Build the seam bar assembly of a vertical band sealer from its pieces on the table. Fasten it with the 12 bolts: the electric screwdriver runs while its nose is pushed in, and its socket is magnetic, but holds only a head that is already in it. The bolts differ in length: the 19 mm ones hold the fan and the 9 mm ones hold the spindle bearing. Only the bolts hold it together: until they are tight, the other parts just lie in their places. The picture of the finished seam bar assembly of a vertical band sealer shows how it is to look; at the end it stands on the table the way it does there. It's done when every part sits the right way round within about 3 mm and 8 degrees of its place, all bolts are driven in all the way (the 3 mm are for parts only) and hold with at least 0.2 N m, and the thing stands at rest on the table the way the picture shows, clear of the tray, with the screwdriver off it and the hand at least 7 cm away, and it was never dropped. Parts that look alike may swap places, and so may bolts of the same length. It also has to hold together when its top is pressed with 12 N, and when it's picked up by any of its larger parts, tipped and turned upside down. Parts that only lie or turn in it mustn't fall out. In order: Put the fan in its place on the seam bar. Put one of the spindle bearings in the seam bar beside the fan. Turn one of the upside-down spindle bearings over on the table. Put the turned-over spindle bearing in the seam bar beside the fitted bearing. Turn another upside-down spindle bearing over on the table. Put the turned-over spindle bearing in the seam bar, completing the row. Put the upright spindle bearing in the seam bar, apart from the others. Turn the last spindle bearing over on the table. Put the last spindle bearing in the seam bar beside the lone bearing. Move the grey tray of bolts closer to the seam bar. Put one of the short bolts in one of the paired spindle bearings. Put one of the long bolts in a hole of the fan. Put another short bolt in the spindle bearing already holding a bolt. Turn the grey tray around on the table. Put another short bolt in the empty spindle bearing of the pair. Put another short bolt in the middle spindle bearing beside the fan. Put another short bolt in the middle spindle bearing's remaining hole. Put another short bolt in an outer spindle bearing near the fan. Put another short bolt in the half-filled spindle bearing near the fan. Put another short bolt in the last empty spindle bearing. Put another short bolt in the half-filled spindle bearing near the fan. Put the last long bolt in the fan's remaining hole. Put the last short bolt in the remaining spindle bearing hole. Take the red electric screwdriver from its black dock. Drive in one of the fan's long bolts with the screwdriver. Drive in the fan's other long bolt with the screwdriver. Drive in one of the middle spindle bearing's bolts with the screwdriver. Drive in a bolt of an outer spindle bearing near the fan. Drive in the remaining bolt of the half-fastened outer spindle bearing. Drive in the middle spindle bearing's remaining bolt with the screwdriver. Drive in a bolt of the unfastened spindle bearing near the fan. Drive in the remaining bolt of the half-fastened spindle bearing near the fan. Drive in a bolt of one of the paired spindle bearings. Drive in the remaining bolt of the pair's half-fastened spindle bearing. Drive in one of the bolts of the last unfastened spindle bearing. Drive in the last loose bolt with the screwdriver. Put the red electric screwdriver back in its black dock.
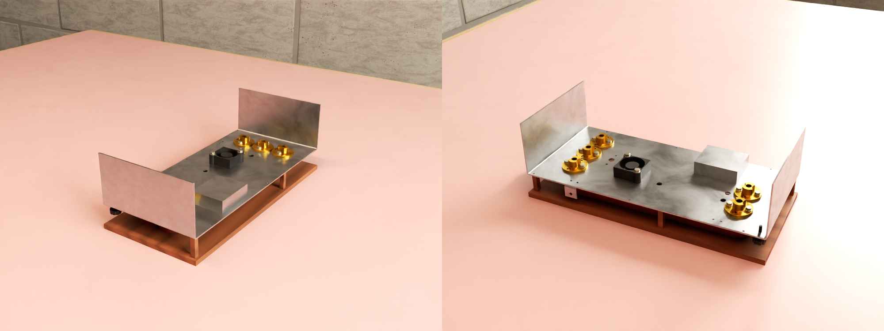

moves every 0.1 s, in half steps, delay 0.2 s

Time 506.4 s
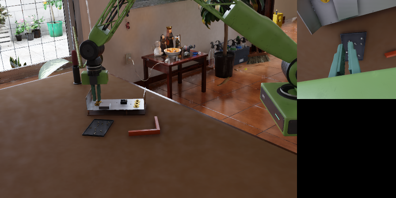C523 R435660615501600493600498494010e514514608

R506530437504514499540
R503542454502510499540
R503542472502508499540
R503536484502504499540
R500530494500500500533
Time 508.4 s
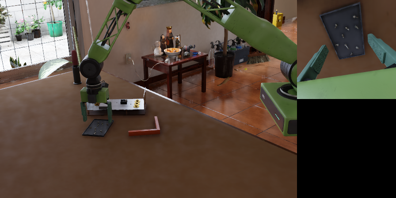C523 R437672599501600497598499481104e508520596

hold
R500502500
R500506500
R501512502
R501520502
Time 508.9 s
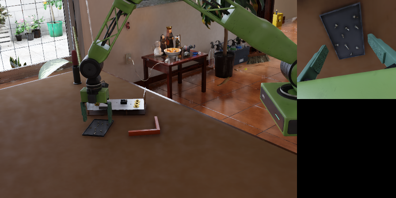C523 R437673599501600497598499481104e508520596

R501524502500502500500
R500524500
R500520500
R499516498
R499512498
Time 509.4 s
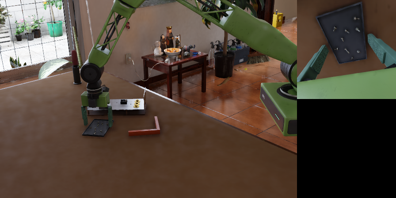C523 R437678599501600497598499481104e506523597

R500508500
R500506500
hold
R500500500500500500460
R500500500500500500460
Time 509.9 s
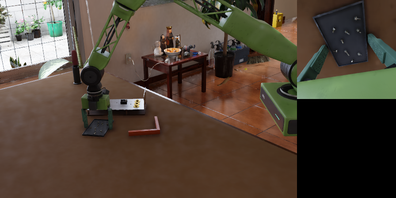C523 R437680599501600497598499481104e505525596

R500500500500500500460
R498500501500500500490
R498500501500500500490
R498500501500500500490
hold
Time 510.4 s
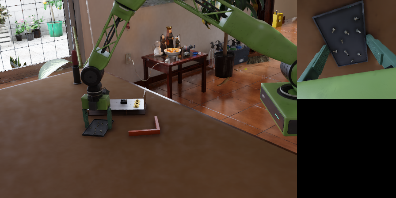C523 R437680599501600497598498481096e505525596

hold
hold
hold
R500500500
hold
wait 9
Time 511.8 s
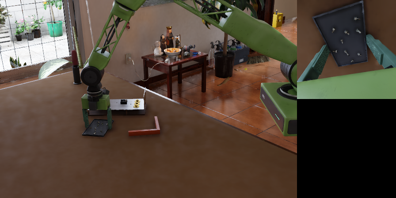C523 R437680599501600497598498481096e505525596

hold
hold
hold
hold
hold
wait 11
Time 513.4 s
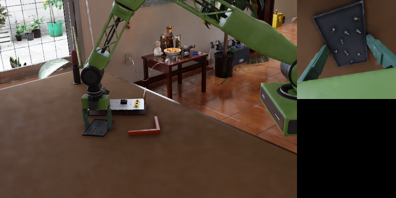C523 R437680599501600497598498481096e505525596

hold
hold
R498498501
R498496501
R500492500
R500486500
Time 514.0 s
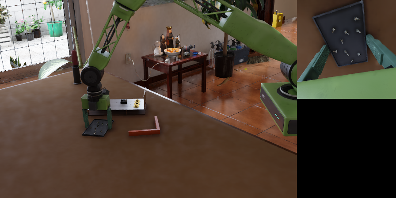C523 R437680599501600497598498481096e505525597

R501480497500502500500
R501476497500504500500
R500470500500508500500
R500470500500512500500
R500474500500518500500
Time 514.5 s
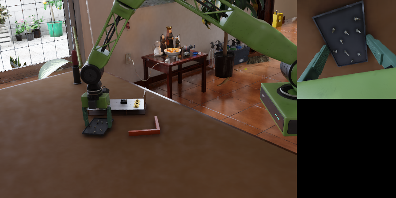C523 R437677599501600497598498478096e506522596

R499482498500524500500
R501484497500530500500
R501484497500532500500
R504486499500534500500
R504486499500536500500
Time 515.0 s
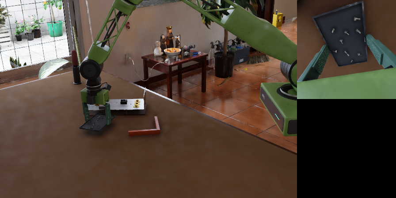C523 R437673598500600497591498458096e508520596

R503488497500538500500
R503486497500538500500
R503488497500536500500
R503488497500536500500
R501490497500538500500
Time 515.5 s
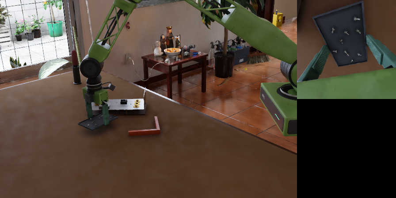C523 R438671598499600497571498430096e509518596

R501488497500538500500
R503488497500536500500
R503490497500536500500
R503490497500536500500
R503490497500536500500
